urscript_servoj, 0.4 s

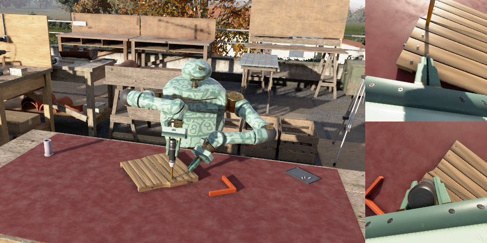R joints 128 25 -102 89 -125 100 -131, 647 -124 163, 37 -10 -92, -26 -97 0, 32. L joints 89 32 -86 114 57 -53 -128, 566 -32 42, 46 -65 -61, -82 -57 0, 2. Torso joints 150. Base. Camera 2092 -129 826, -94 3 -33, 2 100 3
servoj([2.2402, 0.4306, -1.7733, 1.5616, -2.1756, 1.7469, -2.2900]) # right
rq_move(181) # right
servoj([1.5531, 0.5617, -1.4985, 1.9866, 0.9932, -0.9212, -2.2394]) # left
rq_move(251) # left
set_torso([0.150])
set_base([0.000, 0.000, 0.0000])

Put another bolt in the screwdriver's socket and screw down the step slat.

servoj([2.2332, 0.4299, -1.7752, 1.5597, -2.1760, 1.7429, -2.2887]) # right
rq_move(255) # right
servoj([1.5539, 0.5589, -1.5015, 1.9816, 0.9988, -0.9211, -2.2421]) # left
rq_move(255) # left
set_base([0.000, 0.000, 0.0001])
